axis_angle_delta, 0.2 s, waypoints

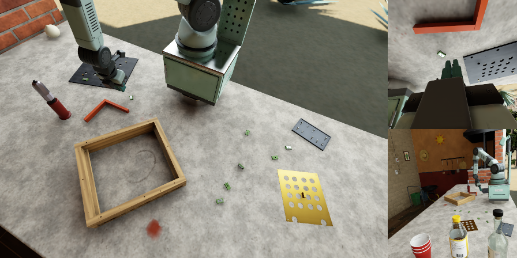R 210 -285 67, -30 -10 -95, 18 -98 5, 6. Camera 604 231 644, -51 -19 -84, -44 89 6

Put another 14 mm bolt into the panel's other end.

position: -1.4 -3.3 -1.4; rotation: 0.91 -0.23 0.35 2.2; gripper: 0.0
